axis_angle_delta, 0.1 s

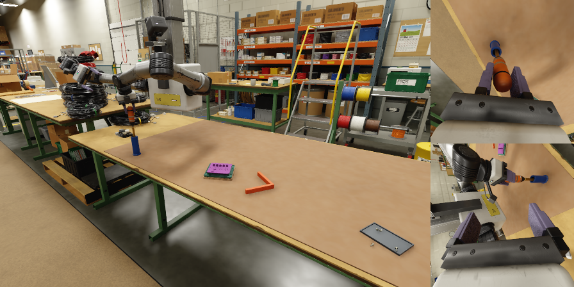R 365 -280 424, -20 84 -50, 44 -38 -82, 92. L 317 -76 267, -20 -8 -98, -76 64 10, 33. Base. Camera 1216 982 537, -81 -47 -35, -49 87 -2

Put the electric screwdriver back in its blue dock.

right position: 0.0 0.0 0.0
left position: 0.0 0.0 -3.3; rotation: 0.17 -0.89 0.42 0.1; gripper: 0.0
base: 0.0 0.0 0.0
